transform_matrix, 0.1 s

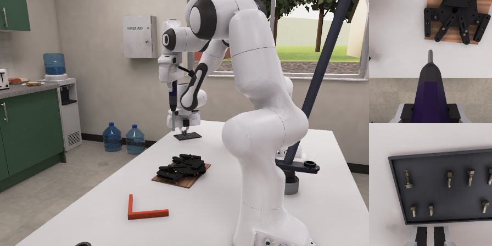R 577 -449 45, 0 0 -100, -78 -63 0, 7. L 505 -113 355, 1 0 -100, 0 100 0, 34. Camera 17 1080 545, 33 -91 -26, -94 -34 -1
right matrix: 0.627 -0.779 0.001 0.577 -0.779 -0.627 0.002 -0.449 -0.001 -0.002 -1.000 0.045; gripper: 0.007
left matrix: -1.000 -0.001 0.006 0.505 -0.001 1.000 -0.002 -0.113 -0.006 -0.002 -1.000 0.355; gripper: 0.034

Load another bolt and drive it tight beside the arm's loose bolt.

right matrix: 0.626 -0.780 0.001 0.576 -0.780 -0.626 0.002 -0.449 -0.001 -0.002 -1.000 0.044; gripper: 0.009
left matrix: -1.000 -0.001 0.006 0.505 -0.001 1.000 -0.002 -0.113 -0.006 -0.002 -1.000 0.356; gripper: 0.024
